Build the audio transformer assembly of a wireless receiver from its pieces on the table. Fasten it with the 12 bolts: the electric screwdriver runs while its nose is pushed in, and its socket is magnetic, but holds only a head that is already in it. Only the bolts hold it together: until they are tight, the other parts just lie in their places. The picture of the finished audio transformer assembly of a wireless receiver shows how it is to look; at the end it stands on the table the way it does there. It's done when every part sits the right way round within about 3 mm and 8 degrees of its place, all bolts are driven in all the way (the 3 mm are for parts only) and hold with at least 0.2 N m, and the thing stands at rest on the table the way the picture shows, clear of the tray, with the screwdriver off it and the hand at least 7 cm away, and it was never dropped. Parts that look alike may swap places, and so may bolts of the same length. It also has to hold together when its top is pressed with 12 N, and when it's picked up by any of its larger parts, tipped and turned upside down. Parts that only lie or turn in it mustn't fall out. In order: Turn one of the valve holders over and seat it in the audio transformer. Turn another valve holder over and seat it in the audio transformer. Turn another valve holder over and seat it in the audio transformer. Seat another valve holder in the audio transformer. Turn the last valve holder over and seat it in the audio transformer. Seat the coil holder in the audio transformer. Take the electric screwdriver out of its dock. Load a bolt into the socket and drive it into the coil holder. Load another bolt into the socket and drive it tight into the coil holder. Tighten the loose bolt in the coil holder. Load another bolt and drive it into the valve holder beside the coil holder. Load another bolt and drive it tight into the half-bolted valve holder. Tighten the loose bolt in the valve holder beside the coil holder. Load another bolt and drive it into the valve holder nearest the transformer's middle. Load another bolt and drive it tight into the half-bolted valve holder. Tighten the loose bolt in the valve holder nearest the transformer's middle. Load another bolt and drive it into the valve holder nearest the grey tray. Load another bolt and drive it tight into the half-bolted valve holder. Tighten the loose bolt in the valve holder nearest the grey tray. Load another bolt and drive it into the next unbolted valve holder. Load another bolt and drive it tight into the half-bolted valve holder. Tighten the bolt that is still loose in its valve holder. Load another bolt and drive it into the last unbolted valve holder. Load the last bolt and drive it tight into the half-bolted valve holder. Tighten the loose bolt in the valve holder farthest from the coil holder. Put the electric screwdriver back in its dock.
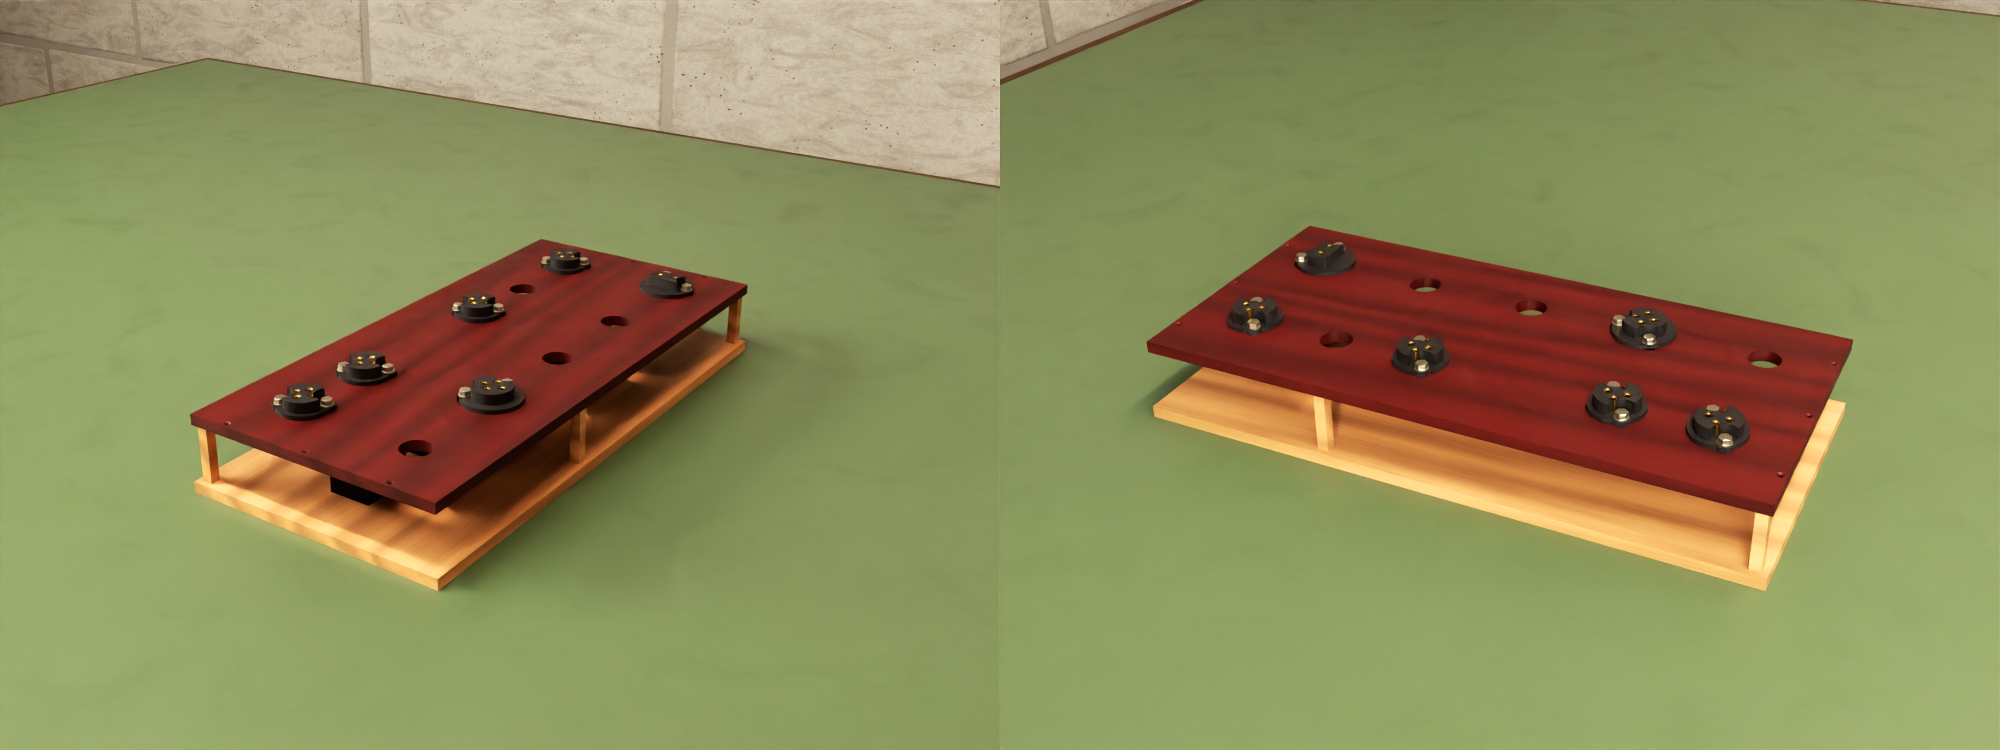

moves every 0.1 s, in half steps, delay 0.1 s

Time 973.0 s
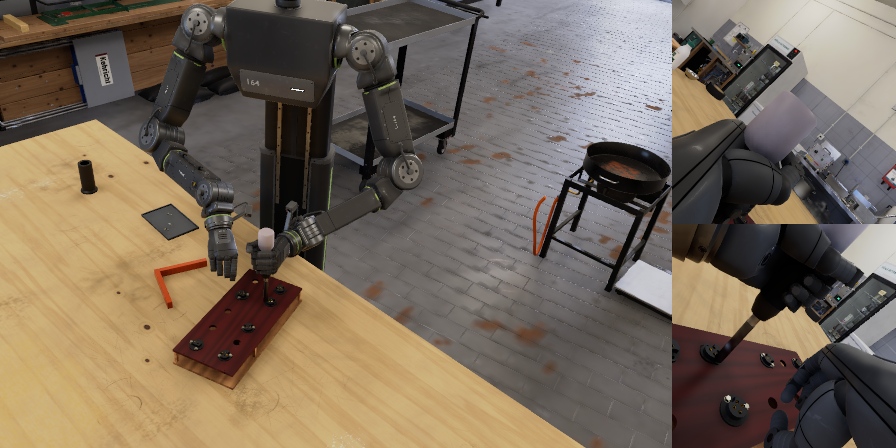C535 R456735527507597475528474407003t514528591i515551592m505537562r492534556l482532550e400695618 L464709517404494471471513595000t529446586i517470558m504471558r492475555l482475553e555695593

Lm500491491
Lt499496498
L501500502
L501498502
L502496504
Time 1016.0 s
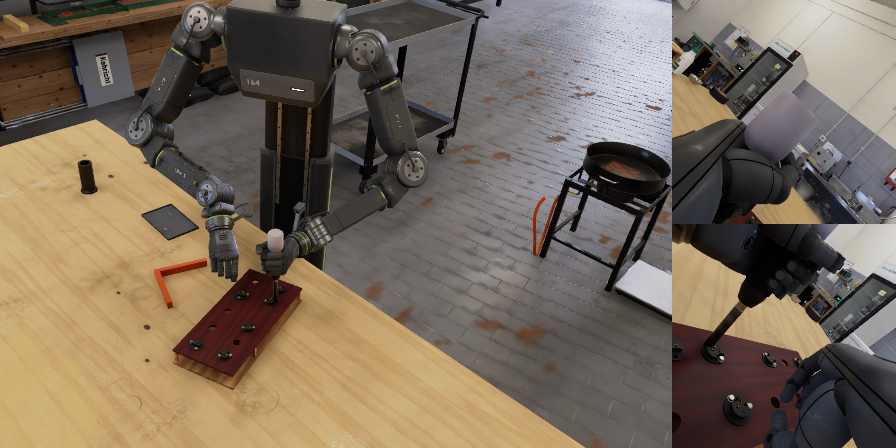C535 R456736527507597475528474407003t514528591i516550592m506537562r492533555l482533550e394690613 L469711518405496470470514594000t529445586i517469559m504471559r492474555l482475553e558694595

L499504503
hold
hold
hold
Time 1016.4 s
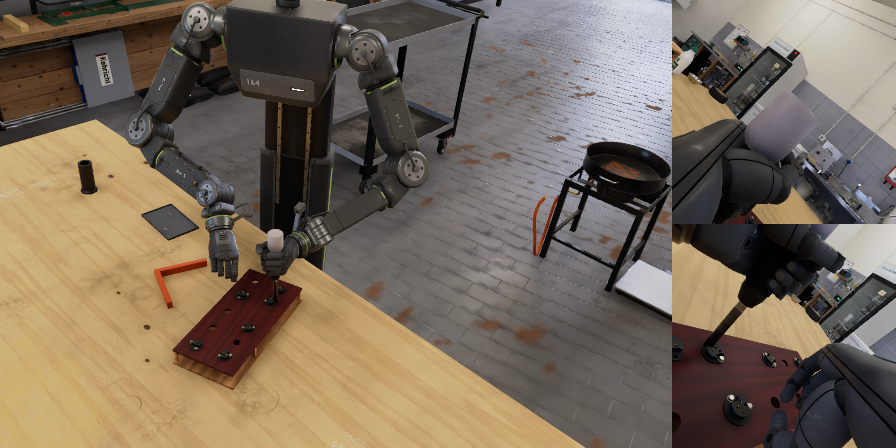C535 R456736527507597475528474407003t514528591i516550592m506537562r492533555l482533550e394690613 L469711518404496471471514595000t529445585i517469559m504471559r492474555l482475553e558694595

hold
hold
Lm500492489
Ll499492484
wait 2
Lt498496498
hold
Li502492487
Lm500492490l500492484
Lr500491488
L501502502t499498499
L502498504t500499500
L502494504i501492487r499491488
L504494503500498504500t499499499
L503494501499494503500
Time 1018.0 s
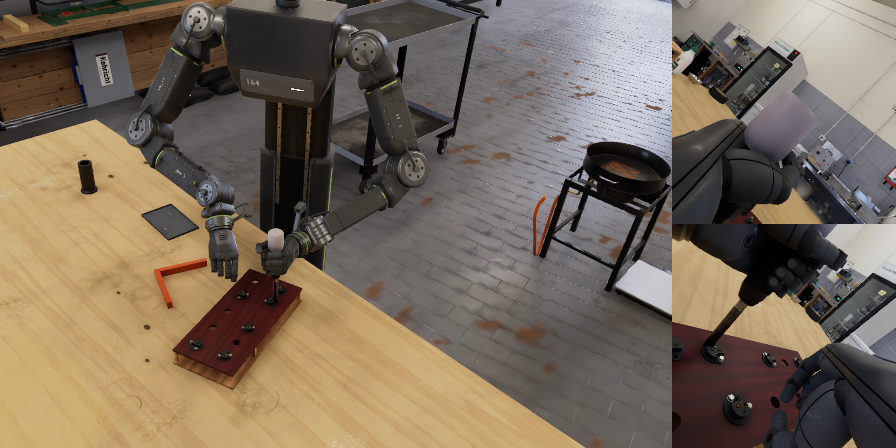C535 R456736527507597475528474407003t514528591i516550592m506537562r492533555l482533550e394690613 L469710518404495471471514595000t530446587i517470558m505471558r493474555l482475553e559694595

L503494501501490502500
L502494499t498498499
L502492499501494502500t498497499
L501490502r498491488
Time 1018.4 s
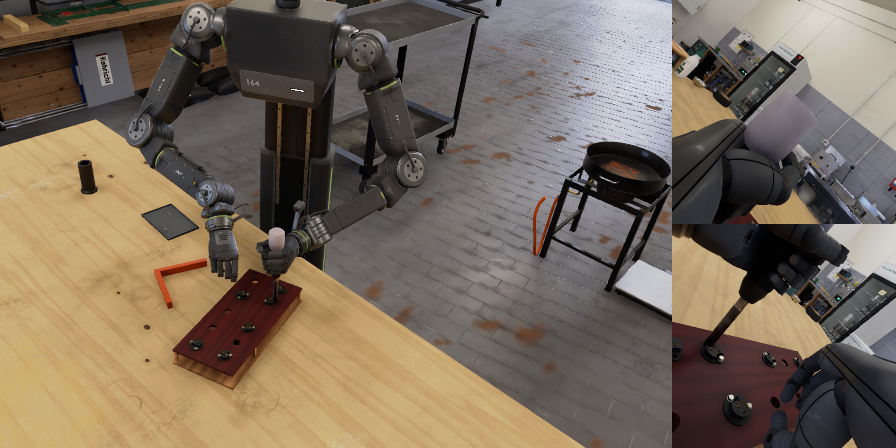C535 R456736527507597475528474407003t514528591i516550592m506537562r492533555l482533550e394690613 L469710517406495467467513593000t530447586i517470558m505471558r493474555l482475553e558695597

hold
Lt498497498
Lt498496498
Li501491488
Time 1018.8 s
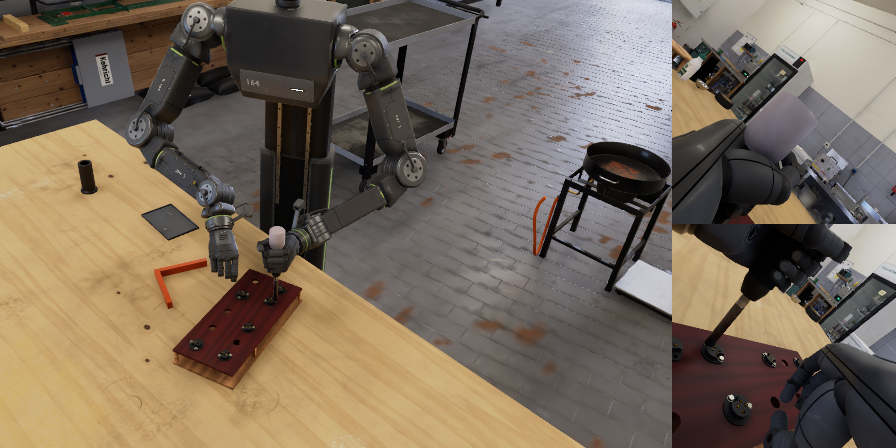C535 R456736527507597475528474407003t514528591i516550592m506537562r492533555l482533550e394690613 L470708517406494466466513593000t529446586i517470558m505471558r492475555l482475553e558695598

Lt499496497
hold
Lr499491488
hold
Lt498496498
Lm499492490
hold
L499494503
L499490503i501491488
L496488502
L487490502499504498500t498495497
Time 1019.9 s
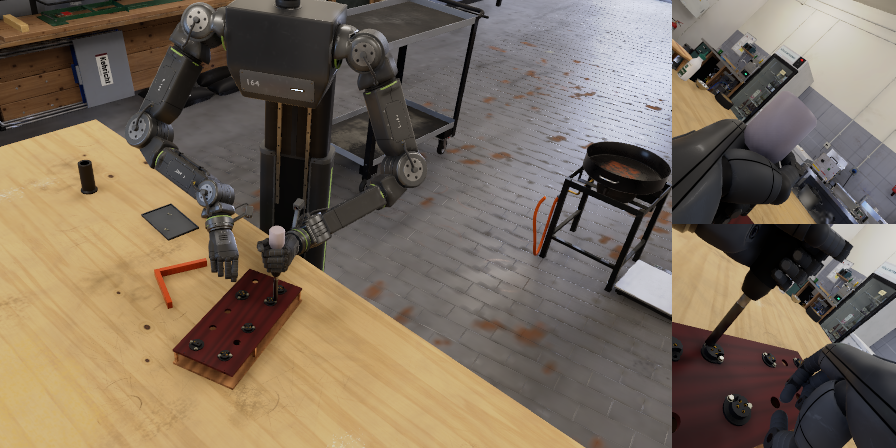C535 R456736527507597475528474407003t514528591i516550592m506537562r492533555l482533550e394690613 L470708517406494466466513593000t529446586i517469558m504471558r492475555l482475553e558695598

L479494504497506499500
L475496504497508499500m500492490
L478500505500508500500
L482502505l500491485
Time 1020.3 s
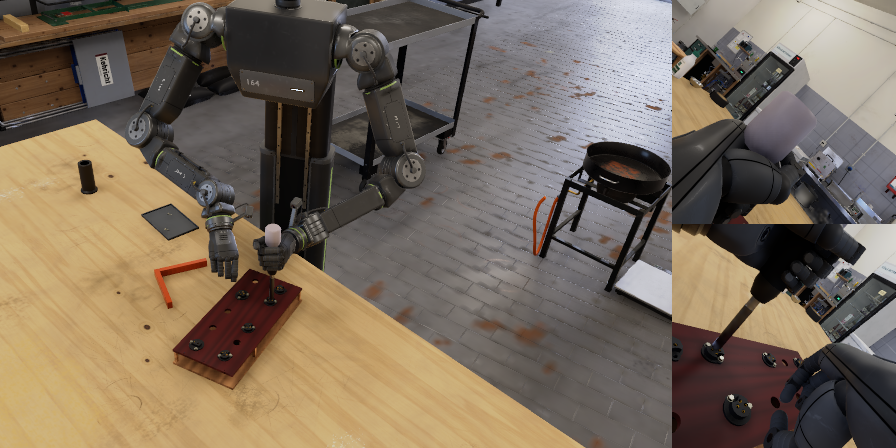C535 R456736527507597475528474407003t514528591i516550592m506537562r492533555l482533550e394690613 L467707517405493468468514594000t529445586i517469558m504471558r492475555l482475553e557695596

L488504504500504500500
L493504504r500491488
L496504502t499495497
L496504502
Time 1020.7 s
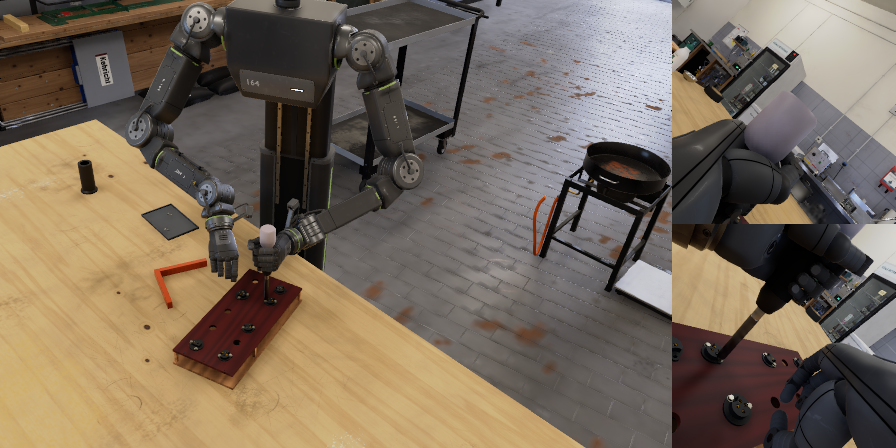C535 R456736527507597475528474407003t514528591i516550592m506537562r492533555l482533550e394690613 L464708518404493471471514595000t529445586i517469558m504471558r492475555l482475553e555695595

L496506502
L496506502
hold
L498506501r499491489l500492485
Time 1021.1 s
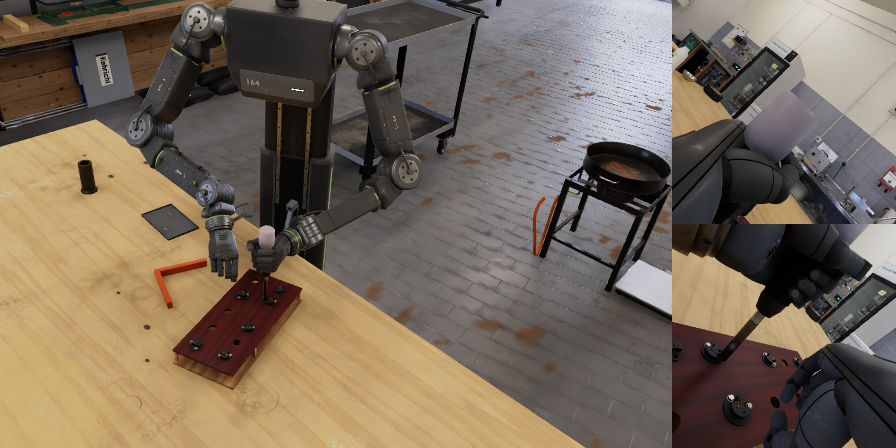C535 R456736527507597475528474407003t514528591i516550592m506537562r492533555l482533550e394690613 L464708518404493472471514595000t529445586i517469559m505471558r493474555l482475553e555695594

L499506503
hold
hold
hold
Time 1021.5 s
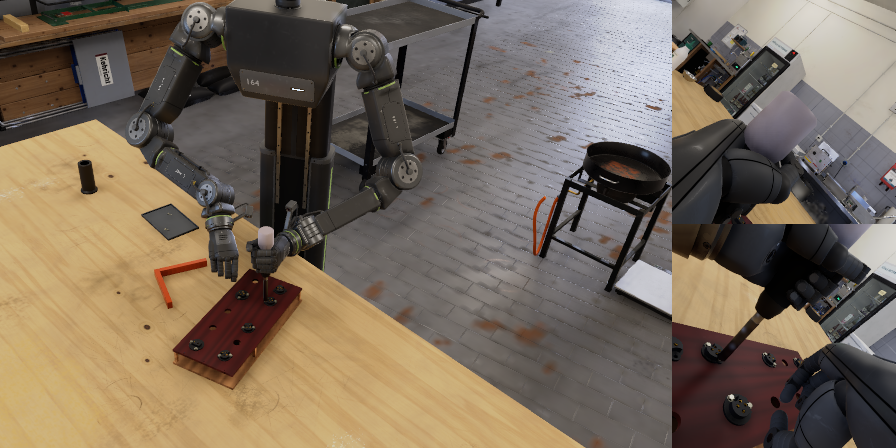C535 R456736527507597475528474407003t514528591i516550592m506537562r492533555l482533550e394690613 L464709518404494471471514595000t529445586i517469559m505471558r493474555l482475553e555695594

L499502503m500492491r498491489
L497502504
hold
L499502503l499492485
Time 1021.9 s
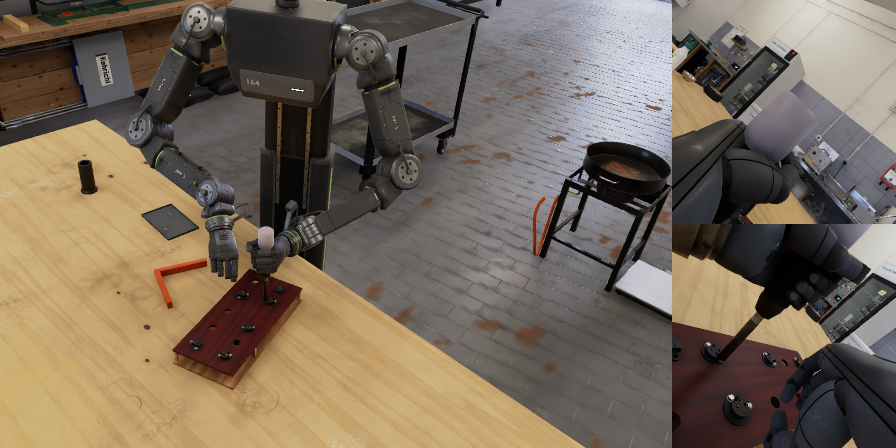C535 R456736527507597475528474407003t514528591i516550592m506537562r492533555l482533550e394690613 L464709518404494472471514595000t529445586i517469559m505471559r492474555l482475553e555695594

Lt498496497l500492485
hold
L500502504m500492490l500492485
hold
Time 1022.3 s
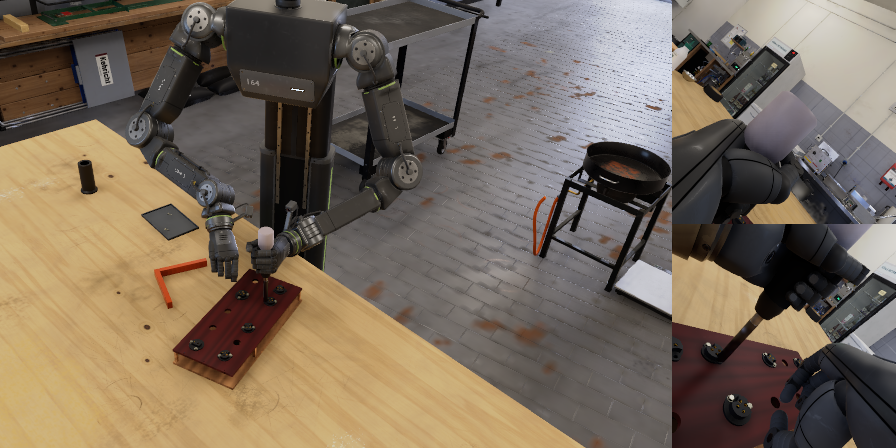C535 R456736527507597475528474407003t514528591i516550592m506537562r492533555l482533550e394690613 L464709518404494472471514595000t529445585i517469559m505471559r492474555l482475553e555695594

hold
Lr499491488
hold
hold
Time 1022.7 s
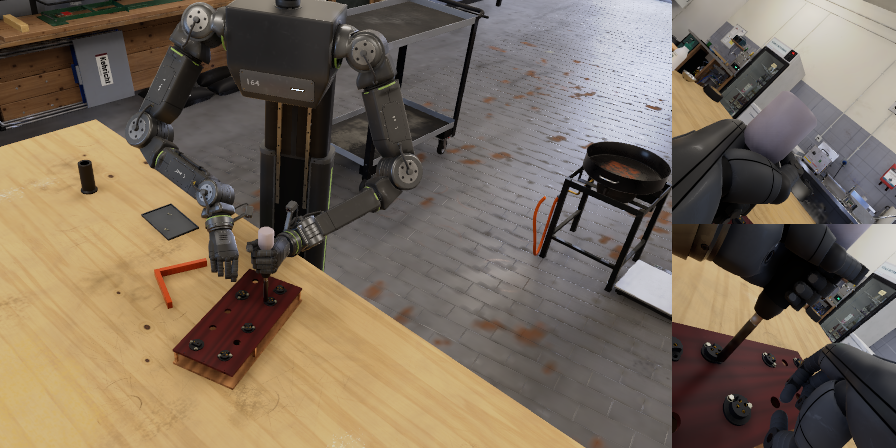C535 R456736527507597475528474407003t514528591i516550592m506537562r492533555l482533550e394690613 L464709518404494472471514595000t529445585i517469559m505471559r492474555l482475553e555695594

hold
hold
Ll499492485
hold
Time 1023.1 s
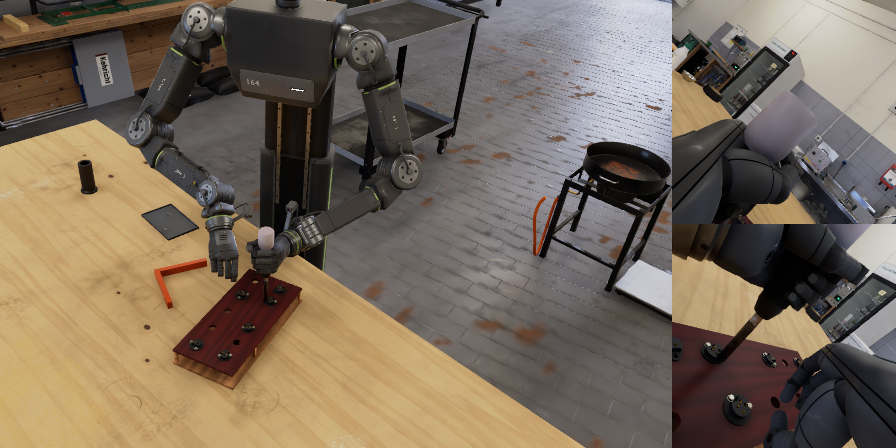C535 R456736527507597475528474407003t514528591i516550592m506537562r492533555l482533550e394690613 L464709518404494472471514595000t529445585i517469559m505471559r492474555l482475553e555695594

hold
Lt498496498
Ll500492485
hold
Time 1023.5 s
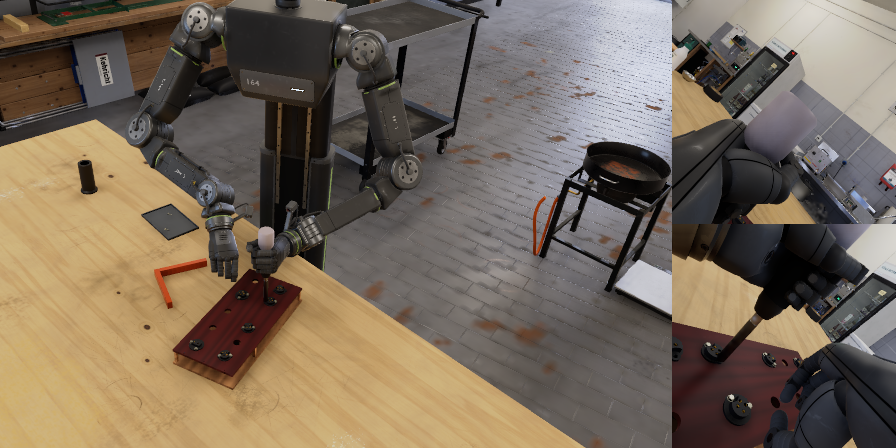C535 R456736527507597475528474407003t514528591i516550592m506537562r492533555l482533550e394690613 L464709518404494472471514595000t529445585i517469559m505471559r492474555l482475553e555695594

hold
hold
L499504503
L499506503
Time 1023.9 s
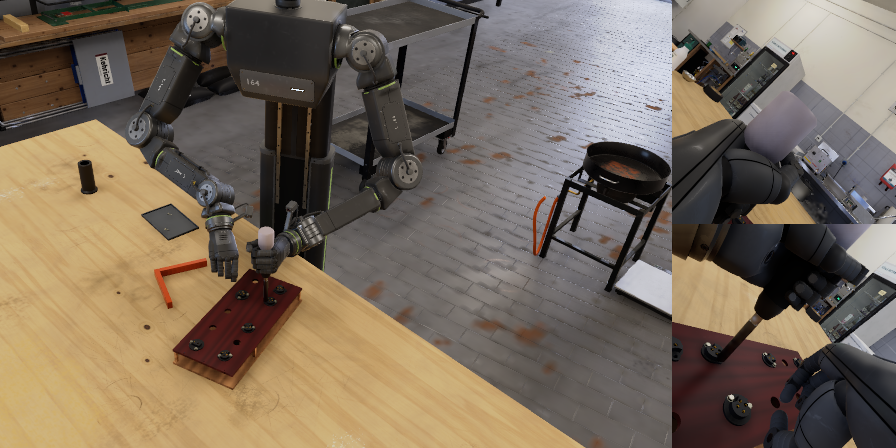C535 R456736527507597475528474407003t514528591i516550592m506537562r492533555l482533550e394690613 L464709518404494472471514595000t529445586i517469559m505471559r492474555l482475553e555695594

L499508503m499492490
L499510503
L499510503r500491488
L499510503
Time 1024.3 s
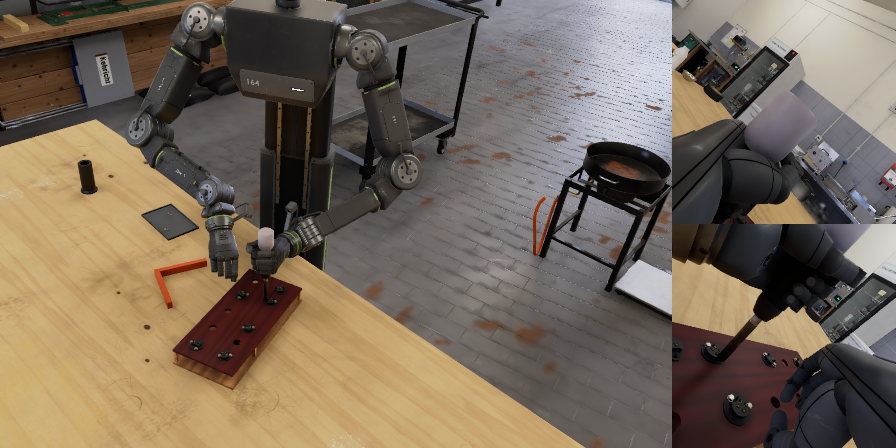C535 R456736527507597475528474407003t514528591i516550592m506537562r492533555l482533550e394690613 L464710518404494472471514595000t529445586i517469559m504471559r492474555l482475553e554695594

hold
hold
hold
Lr499491488
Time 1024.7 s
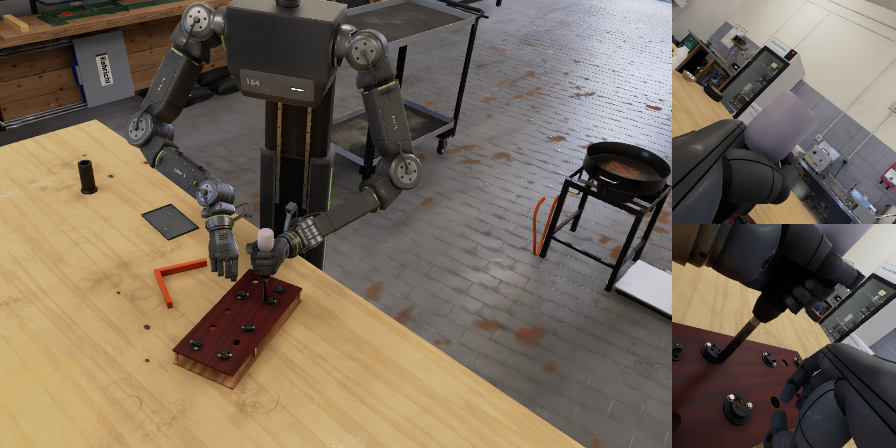C535 R456736527507597475528474407003t514528591i516550592m506537562r492533555l482533550e394690613 L463710518404495472471515595000t529445586i517469559m504471559r493474555l482475553e554695594

hold
Lt499496497i502492487
Lm500492490r498491489
hold
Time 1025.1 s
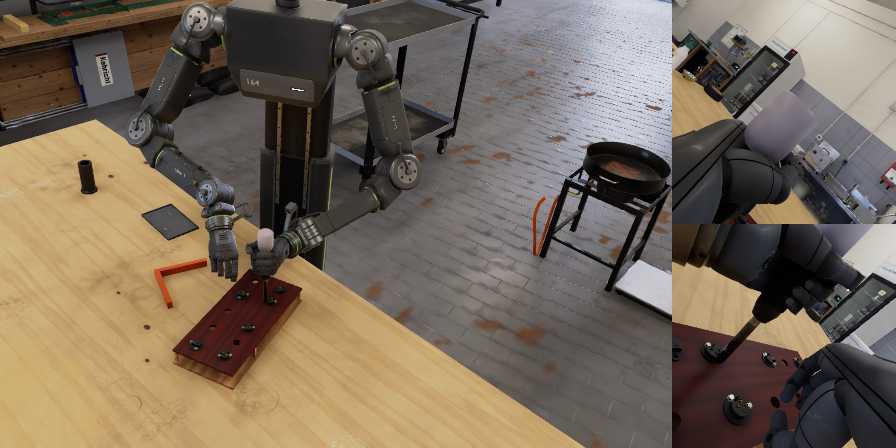C535 R456736527507597475528474407003t514528591i516550592m506537562r492533555l482533550e394690613 L463710518404495472471515595000t529445586i517469559m504471559r493474555l482475553e554695594

hold
Lt499499500
Li501492487
Lt499500500
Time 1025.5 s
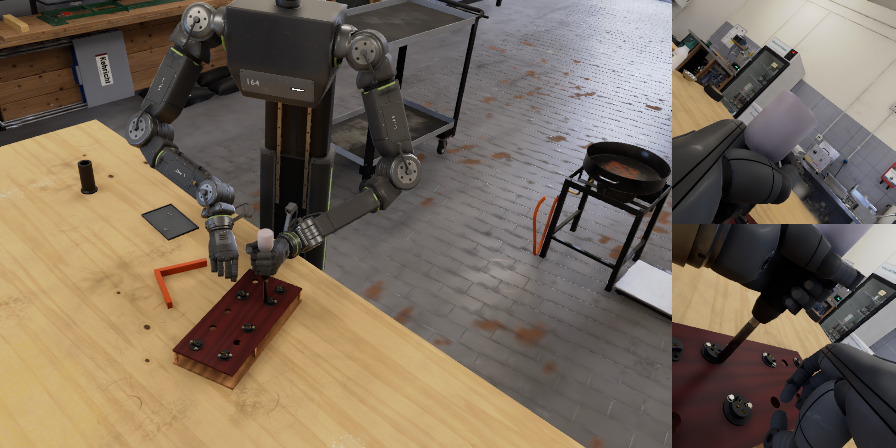C535 R456736527507597475528474407003t514528591i516550592m506537562r492533555l482533550e394690613 L463711518404495472471515595000t529446585i517469558m505471559r492474555l482475553e554695594

Lm500492489r499491488l500492485
Lt499498499
hold
hold
